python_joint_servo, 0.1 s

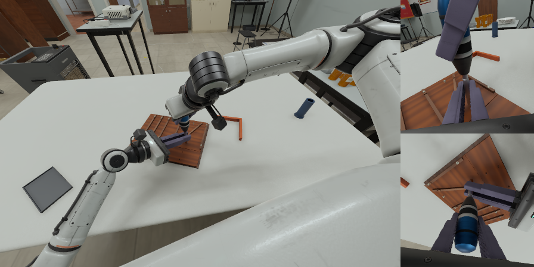R joints 103 37 -100 122 -114 73 -103, 494 -85 159, 53 13 -83, -24 97 0, 37. L joints 21 17 -37 102 65 -48 141, 483 -89 65, 33 -88 -34, -94 -34 -1, 11. Torso joints 287. Base. Head -20 50. Camera 142 -26 492, 60 -22 -77, -34 -94 0
right.servo_j([1.806, 0.651, -1.745, 2.132, -1.997, 1.272, -1.802])
right.gripper.move(0.037)
left.servo_j([0.370, 0.298, -0.641, 1.785, 1.135, -0.831, 2.461])
left.gripper.move(0.011)
torso.move(0.287)
base.move(0.000, 0.000, 0.000)
head.move(-0.348, 0.874)

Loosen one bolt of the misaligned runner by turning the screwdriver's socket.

right.servo_j([1.803, 0.668, -1.743, 2.134, -1.989, 1.246, -1.854])
right.gripper.move(0.027)
left.servo_j([0.339, 0.289, -0.634, 1.812, 1.067, -0.810, 2.516])
left.gripper.move(0.000)
